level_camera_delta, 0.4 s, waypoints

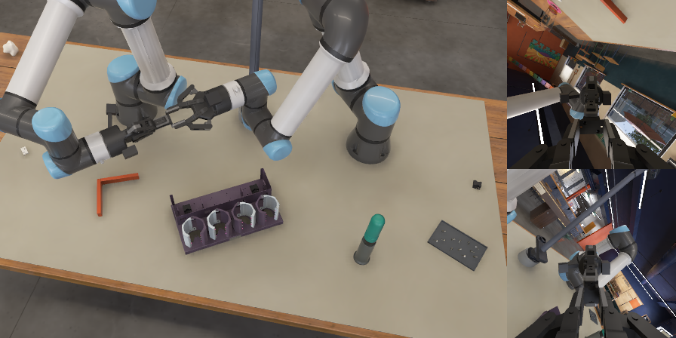R -249 930 825, 87 -1 49, 24 -87 -44, 20. L -203 931 851, -87 0 -49, 42 50 -76, 33. Camera 2011, 0 81 59, 100 0 0

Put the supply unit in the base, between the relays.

R500500500500500500490 L500500500500500500512
